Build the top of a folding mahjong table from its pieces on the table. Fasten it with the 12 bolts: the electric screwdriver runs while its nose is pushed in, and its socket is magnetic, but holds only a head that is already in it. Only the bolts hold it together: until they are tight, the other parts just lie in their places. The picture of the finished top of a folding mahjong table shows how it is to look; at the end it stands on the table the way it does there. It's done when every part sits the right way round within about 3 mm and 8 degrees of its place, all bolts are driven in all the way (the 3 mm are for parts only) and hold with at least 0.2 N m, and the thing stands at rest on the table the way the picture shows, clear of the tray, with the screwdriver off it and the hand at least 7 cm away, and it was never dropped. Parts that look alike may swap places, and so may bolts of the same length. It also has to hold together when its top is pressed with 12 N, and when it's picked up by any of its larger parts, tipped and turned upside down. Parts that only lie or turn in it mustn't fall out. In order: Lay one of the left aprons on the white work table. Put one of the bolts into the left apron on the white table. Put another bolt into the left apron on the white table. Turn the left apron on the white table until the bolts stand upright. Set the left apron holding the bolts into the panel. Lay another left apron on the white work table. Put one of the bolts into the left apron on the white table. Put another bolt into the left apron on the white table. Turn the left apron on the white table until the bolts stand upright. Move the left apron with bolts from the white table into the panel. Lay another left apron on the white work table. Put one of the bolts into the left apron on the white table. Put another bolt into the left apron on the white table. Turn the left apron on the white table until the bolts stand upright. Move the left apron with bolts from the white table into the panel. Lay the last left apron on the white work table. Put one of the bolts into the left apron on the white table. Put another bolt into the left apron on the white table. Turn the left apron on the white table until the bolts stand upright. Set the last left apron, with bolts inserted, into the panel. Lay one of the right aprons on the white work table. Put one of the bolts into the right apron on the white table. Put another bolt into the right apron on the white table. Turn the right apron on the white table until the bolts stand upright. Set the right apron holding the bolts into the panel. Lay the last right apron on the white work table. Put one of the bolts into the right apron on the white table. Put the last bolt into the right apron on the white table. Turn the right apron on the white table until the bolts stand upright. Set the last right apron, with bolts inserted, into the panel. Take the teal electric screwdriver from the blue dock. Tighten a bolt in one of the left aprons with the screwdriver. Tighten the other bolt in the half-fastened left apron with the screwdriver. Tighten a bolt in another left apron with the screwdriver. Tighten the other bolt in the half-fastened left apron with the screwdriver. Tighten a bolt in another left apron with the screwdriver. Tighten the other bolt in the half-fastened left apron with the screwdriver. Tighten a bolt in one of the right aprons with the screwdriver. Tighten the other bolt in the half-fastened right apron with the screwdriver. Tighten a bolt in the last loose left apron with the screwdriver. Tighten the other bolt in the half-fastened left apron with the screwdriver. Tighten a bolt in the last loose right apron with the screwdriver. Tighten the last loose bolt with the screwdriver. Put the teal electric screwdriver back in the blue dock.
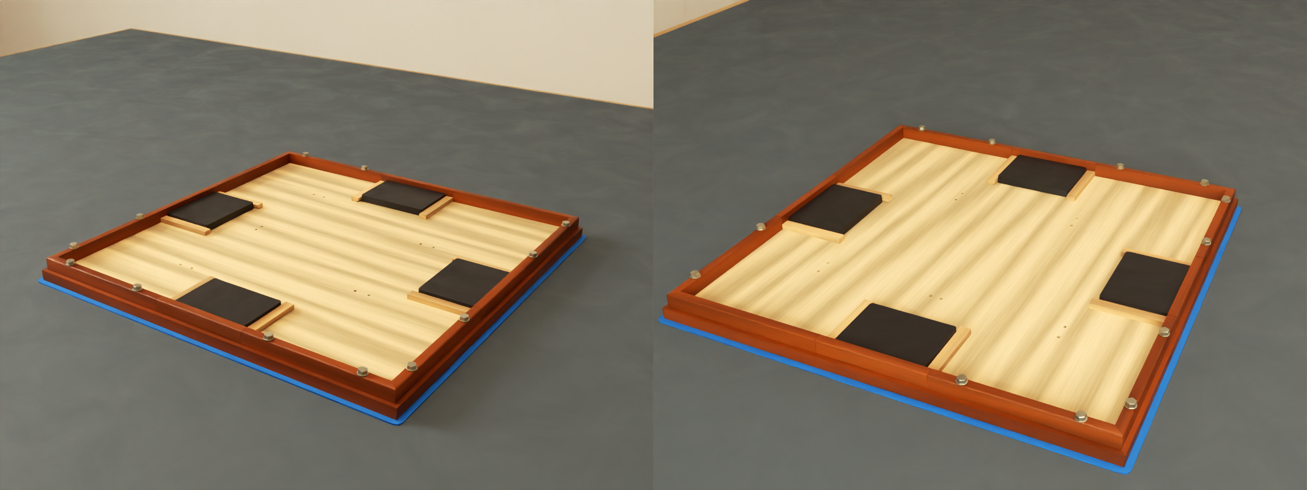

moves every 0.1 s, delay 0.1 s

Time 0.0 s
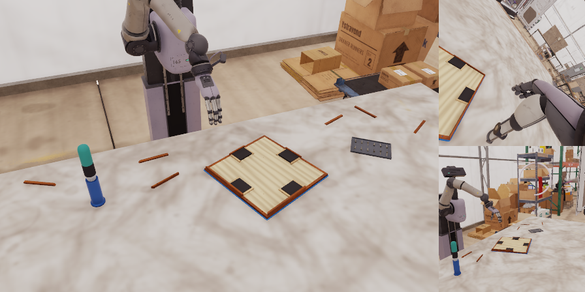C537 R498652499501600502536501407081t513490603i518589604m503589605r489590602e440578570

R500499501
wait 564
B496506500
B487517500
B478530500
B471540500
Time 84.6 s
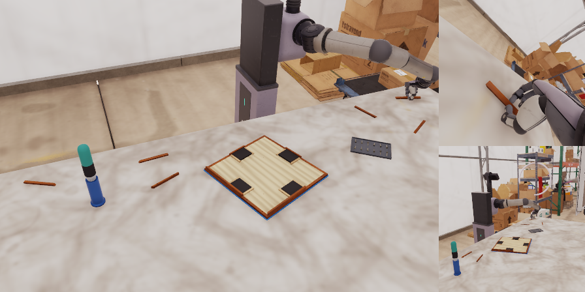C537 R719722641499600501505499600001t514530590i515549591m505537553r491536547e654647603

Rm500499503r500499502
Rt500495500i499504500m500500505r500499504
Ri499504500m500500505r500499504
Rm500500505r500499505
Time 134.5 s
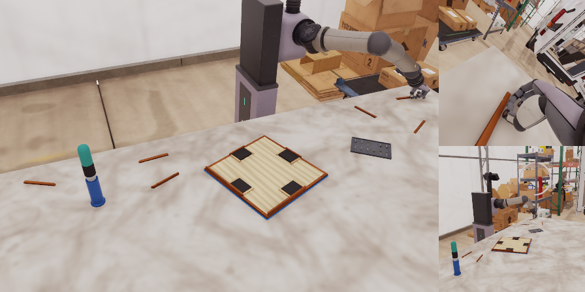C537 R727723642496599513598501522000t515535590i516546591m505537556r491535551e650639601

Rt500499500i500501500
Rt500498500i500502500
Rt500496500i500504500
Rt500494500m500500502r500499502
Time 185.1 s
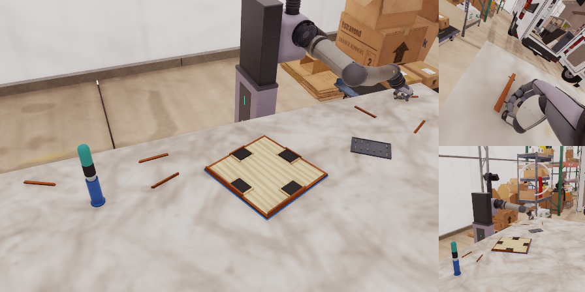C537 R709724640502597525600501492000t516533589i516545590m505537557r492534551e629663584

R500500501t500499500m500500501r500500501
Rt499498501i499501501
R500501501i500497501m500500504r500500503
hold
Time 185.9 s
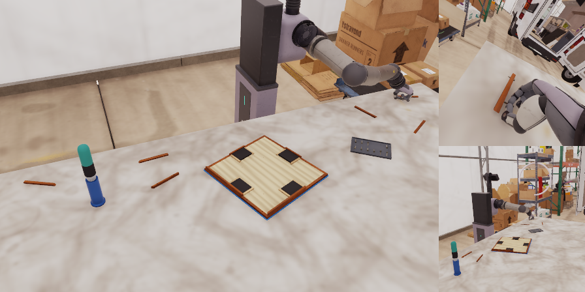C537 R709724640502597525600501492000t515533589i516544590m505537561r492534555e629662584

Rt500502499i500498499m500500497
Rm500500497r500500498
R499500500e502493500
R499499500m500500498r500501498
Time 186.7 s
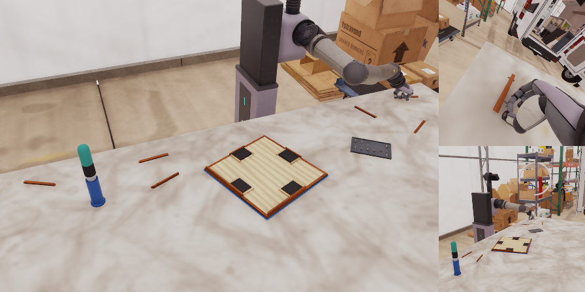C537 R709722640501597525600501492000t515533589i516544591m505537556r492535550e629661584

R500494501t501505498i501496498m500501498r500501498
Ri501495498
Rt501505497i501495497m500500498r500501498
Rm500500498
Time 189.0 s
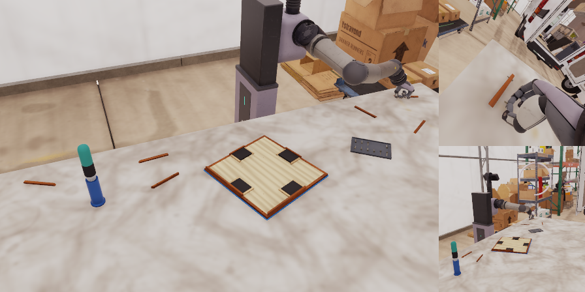C537 R709721638499599513600501502000t515533590i516544591m505537555r492535549e629661584

hold
hold
Ri500498499
hold
Rr500499501
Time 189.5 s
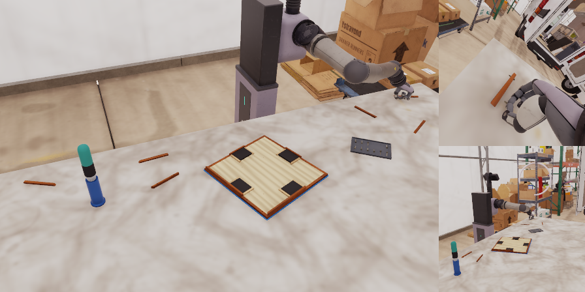C537 R709722638499599513600501502000t515534590i516545591m505537556r492535550e630660584

Rt500501500
hold
hold
R500500501
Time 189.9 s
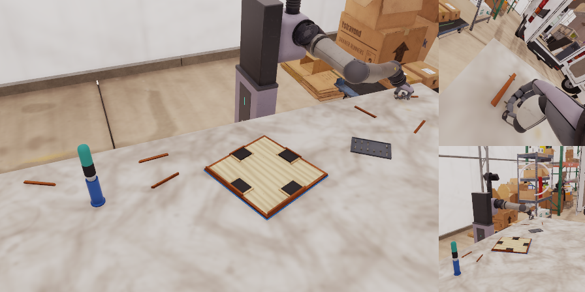C537 R709722638499599513600501502000t515533590i516544591m505537556r492534551e630660584

Rm500500501
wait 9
R500500502
R501501504
R501502505
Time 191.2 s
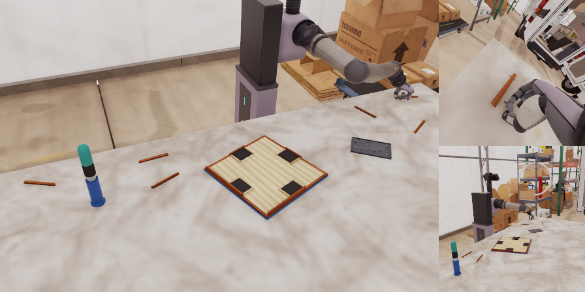C537 R709723639499599513600501502000t515534590i516544591m505536557r492534551e630659585

R501502505
R501501504
R500500504
hold
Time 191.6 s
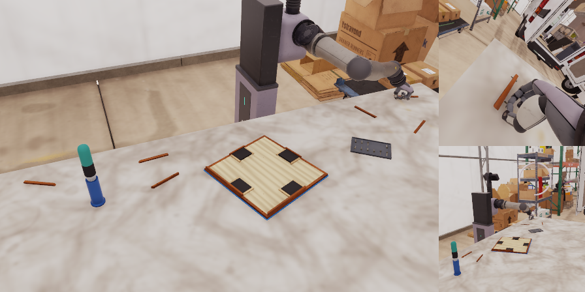C537 R709723640499599513600501502000t515533590i516544591m505536557r492534551e632657586

R499499503
R499499503t501502499
R499498503
hold
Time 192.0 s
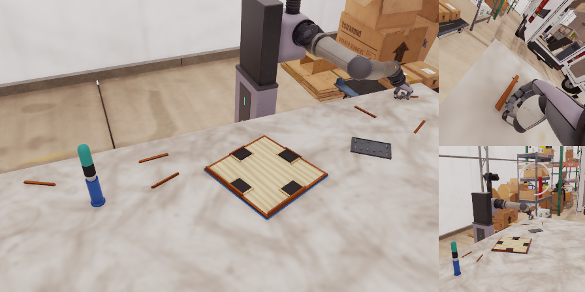C537 R709723641499599513600501502000t515533590i516544591m505536557r492534551e633656586

R500499502
R500500503
R500501503e503500501
R500501503
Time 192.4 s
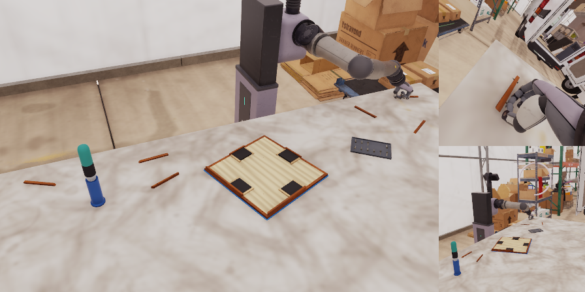C537 R709723641499599513600501502000t515533590i516544591m505536557r492534551e634656586

hold
R500500502
R500500502
R500500502
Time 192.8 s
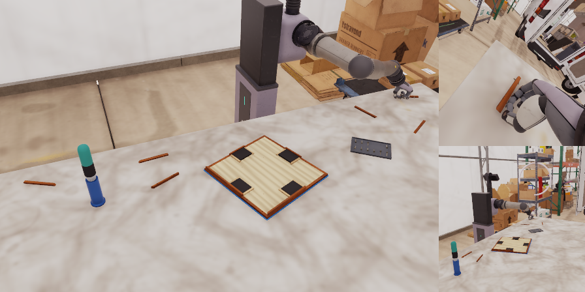C537 R709723642499599513600501502000t515533590i516544591m505536557r492534551e634656586

R500500502
hold
hold
hold
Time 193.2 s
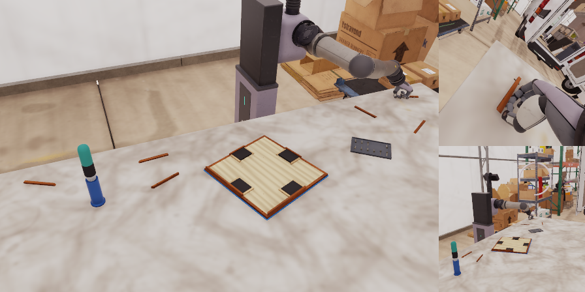C537 R709723642499599513600501502000t515533590i516544591m505536557r492534551e634655586

hold
hold
hold
hold
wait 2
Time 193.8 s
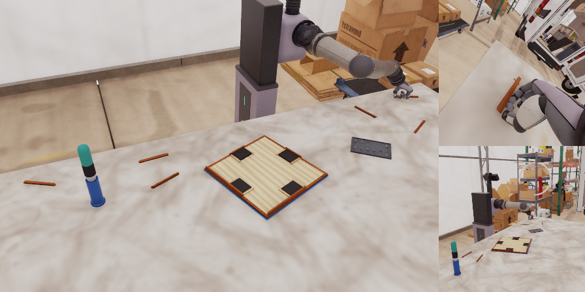C537 R709723642499599513600501502000t515533590i516544591m505536557r492534551e634655586

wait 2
Rt500501500i500499500
Rt500499500i500501500
Rt500498500i500502500
Rt500496500i500503500
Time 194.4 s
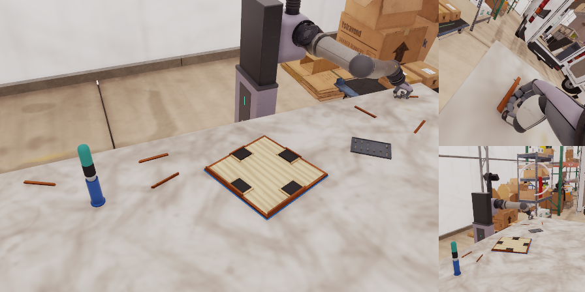C537 R709723642499599513600501502000t515533590i516545591m505536557r492534551e634655586

Rt500495500i499504500
Rt500497500i499504500
Ri499503500m500500501r500500501
Rt500499500i500502500m500500502r500500503
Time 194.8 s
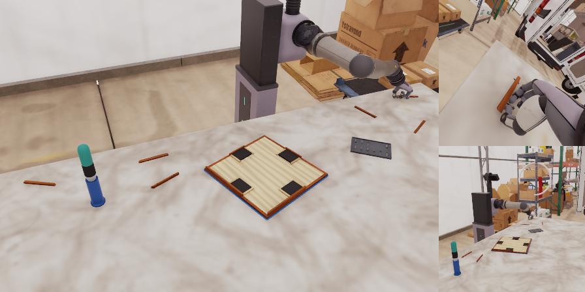C537 R709723642499599513600501502002t515529590i515550591m505536558r492534551e634655586

R499499499m500501503r500500504
R499499497i500501500m500500502
R499499494m500500502
R499500491m500500502
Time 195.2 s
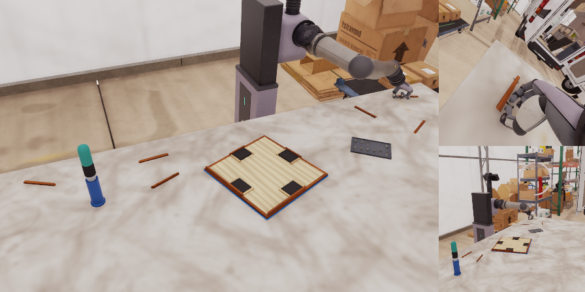C537 R709723641499599513600501502004t515528590i515551591m505537560r492534555e633656586

R500500490
R500500491
R500499493
R500499495
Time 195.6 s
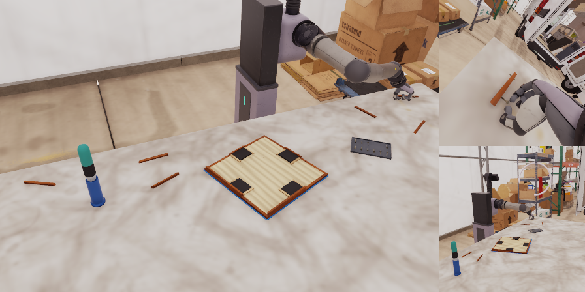C537 R709723638499599513600501502004t515528590i515551591m505537562r492534555e630660585

hold
hold
hold
Rt499504500i500496500
hold
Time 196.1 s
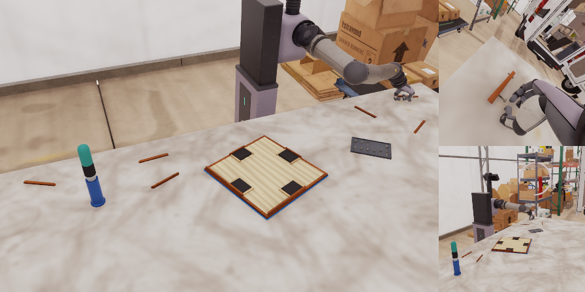C537 R709723637499599513600501502004t515528590i515551591m505537562r492534555e629661584

Rt500504500i501495500
Rt500503500i500495500
Ri500496500
Rt500503501i500496500
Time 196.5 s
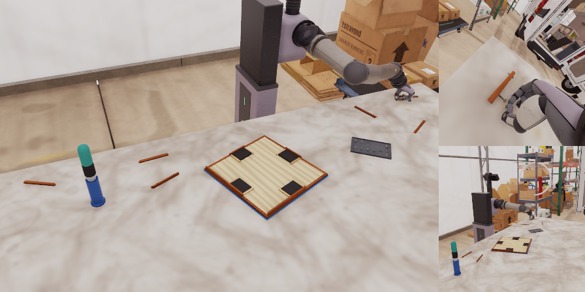C537 R709723637499599513600501502000t514533590i516545592m506537562r492534555e629661584

hold
Rt500504500
R499500502t501502498i501497498
R500500504t501503497i501495497m500500498r500500498
R500500506t501503498m500500497
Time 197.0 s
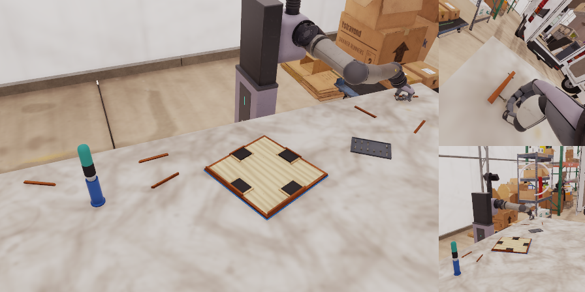C537 R709723637499599513600501502000t515534590i516543592m506537561r492534554e630660584

R500500508r500500498
R499500508m500500497r500500498
R499499507r500500498
R500499507m500500497r500500498
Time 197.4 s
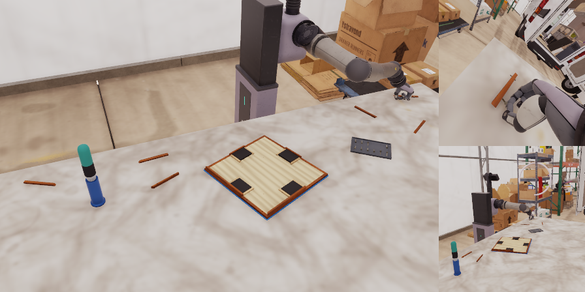C537 R709723639499599513600501502000t515534590i516543592m506537558r492534552e631658585

R500499506r500501498
R500500505
hold
hold
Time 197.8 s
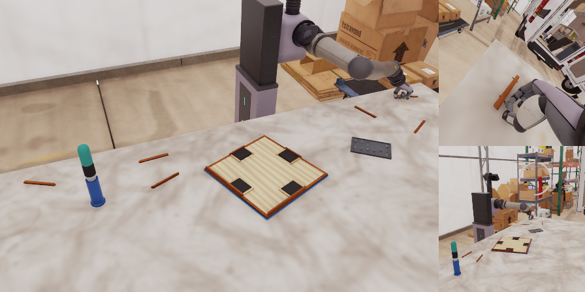C537 R709723641499599513600501502000t515534590i516543592m506537556r492535550e633656586

R499499499
hold
hold
R500499500
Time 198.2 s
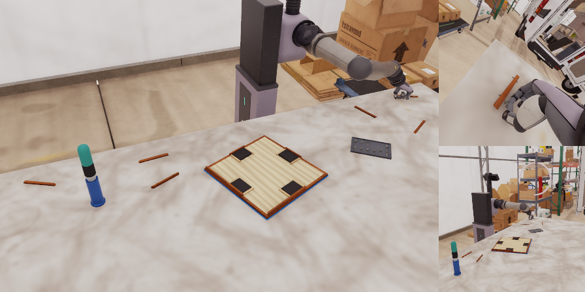C537 R709723641499599513600501502000t515534590i516543592m506537556r492535550e633657586

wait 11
R499500499
R499501495
R498501493
hold
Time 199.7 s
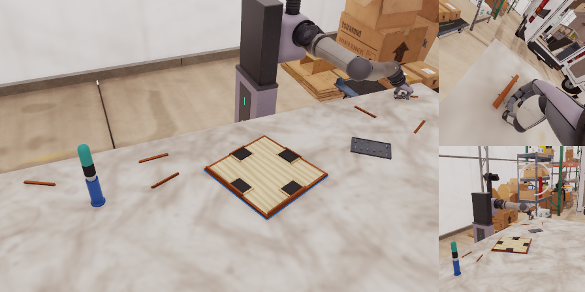C537 R709723640499599513600501502000t515534590i516543592m506537556r492535550e631659585

R499500500
R500500504
R500501506
R500501507
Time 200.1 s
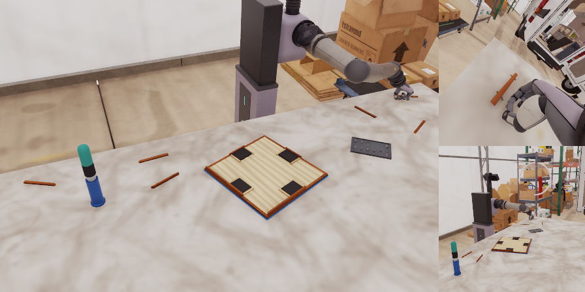C537 R709723639499599513600501502000t515534590i516543592m506537556r492535550e632658585

R500501508
R500500507
R499500506
hold
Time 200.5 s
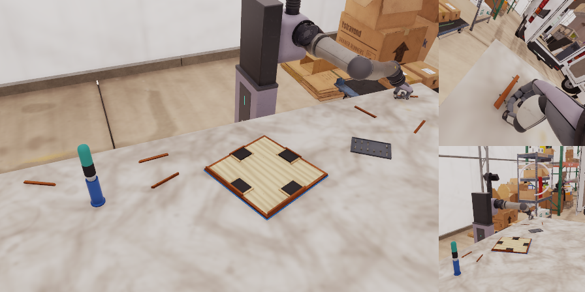C537 R709723641499599513600501502000t514534590i516543592m506537556r492535550e633656586

hold
R500501500
R500501499
hold
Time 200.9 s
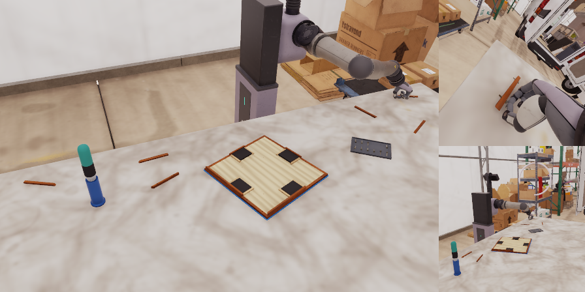C537 R709723642499599513600501502000t515534590i516543592m506537556r492535550e634656586

hold
R500500499
hold
hold
hold
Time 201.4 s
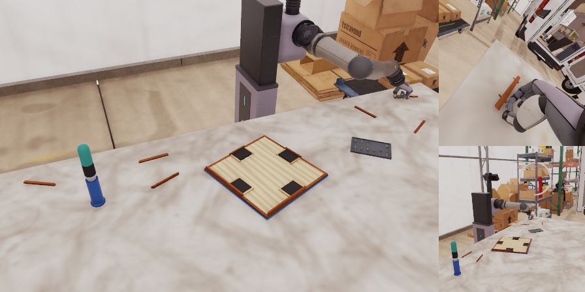C537 R709723642499599513600501502000t515534590i516543592m506537556r492535550e633656586

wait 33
R500499500
R500494500
R500487500500498500500i500497498
R502482502499491500500t500499499i500501499m500500502r500499501
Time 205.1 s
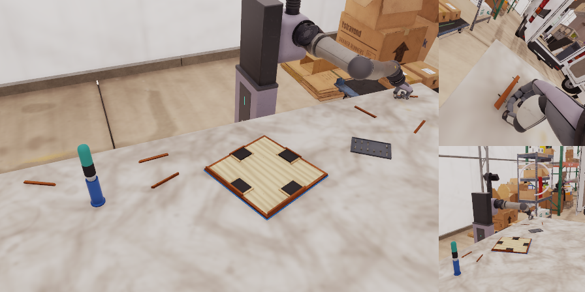C537 R709723641499599513600501502000t515534590i516543592m506537556r492535550e632657585

R505482503498481499500t500493500i499508500r500499504
R508489504498471499500t500490500i499512500m500498504r500499505
R510494505498464499500t500491501i499511501m500498504r500499504
R510498505497461499500i499506500m499500504
